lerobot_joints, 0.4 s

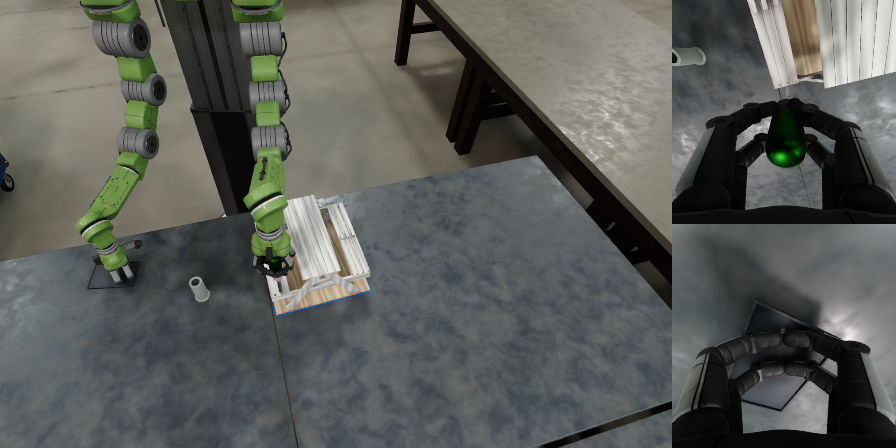R joints 11 0 35 50 147 100 107, 511 -292 759, 3 -4 -100, 86 52 1, 0, tips 18 -8 128, 18 7 128, -18 6 129, -18 -6 129. L joints 6 34 32 47 61 -145 -37, 645 248 1016, 3 -4 -100, 0 100 -4, 7, tips 23 10 142, 18 -13 143, -18 -5 141, -18 11 142. Torso joints 769. Base. Camera 1208 404 1909, -62 1 -78, 0 100 0
{"right_j1.pos": 11.3, "right_j2.pos": 0.4, "right_j3.pos": 34.9, "right_j4.pos": 50.1, "right_j5.pos": 147.1, "right_j6.pos": 100.2, "right_j7.pos": 106.9, "right_grip.pos": 0, "right_thumb_x.pos": 18.4, "right_thumb_y.pos": -7.9, "right_thumb_z.pos": 127.9, "right_index_x.pos": 18.4, "right_index_y.pos": 6.6, "right_index_z.pos": 127.9, "right_middle_x.pos": -18.4, "right_middle_y.pos": 6.4, "right_middle_z.pos": 128.8, "right_ring_x.pos": -18.4, "right_ring_y.pos": -6.2, "right_ring_z.pos": 129.0, "left_j1.pos": 6.2, "left_j2.pos": 34.3, "left_j3.pos": 32.1, "left_j4.pos": 46.7, "left_j5.pos": 60.5, "left_j6.pos": -145.1, "left_j7.pos": -37.2, "left_grip.pos": 6, "left_thumb_x.pos": 22.6, "left_thumb_y.pos": 10.5, "left_thumb_z.pos": 142.4, "left_index_x.pos": 18.4, "left_index_y.pos": -12.9, "left_index_z.pos": 143.0, "left_middle_x.pos": -18.4, "left_middle_y.pos": -5.3, "left_middle_z.pos": 140.6, "left_ring_x.pos": -18.4, "left_ring_y.pos": 10.6, "left_ring_z.pos": 142.3, "t1.pos": 769.3, "forward.pos": 0.0, "left.pos": 0.0, "turn_left.pos": 0.0}

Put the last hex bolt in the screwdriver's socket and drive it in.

{"right_j1.pos": 11.2, "right_j2.pos": -0.2, "right_j3.pos": 35.1, "right_j4.pos": 52.2, "right_j5.pos": 145.9, "right_j6.pos": 102.4, "right_j7.pos": 106.0, "right_grip.pos": 0, "right_thumb_x.pos": 18.4, "right_thumb_y.pos": -6.3, "right_thumb_z.pos": 128.1, "right_index_x.pos": 18.4, "right_index_y.pos": 3.5, "right_index_z.pos": 126.9, "right_middle_x.pos": -18.4, "right_middle_y.pos": 3.0, "right_middle_z.pos": 126.8, "right_ring_x.pos": -18.4, "right_ring_y.pos": -2.3, "right_ring_z.pos": 126.8, "left_j1.pos": 6.1, "left_j2.pos": 34.6, "left_j3.pos": 34.2, "left_j4.pos": 45.3, "left_j5.pos": 62.4, "left_j6.pos": -147.4, "left_j7.pos": -35.3, "left_grip.pos": 0, "left_thumb_x.pos": 17.9, "left_thumb_y.pos": -3.7, "left_thumb_z.pos": 134.5, "left_index_x.pos": 18.4, "left_index_y.pos": 14.6, "left_index_z.pos": 127.8, "left_middle_x.pos": -18.4, "left_middle_y.pos": 13.1, "left_middle_z.pos": 128.8, "left_ring_x.pos": -18.4, "left_ring_y.pos": -14.8, "left_ring_z.pos": 127.2, "t1.pos": 757.3, "forward.pos": 0.0, "left.pos": 0.1, "turn_left.pos": 0.0}
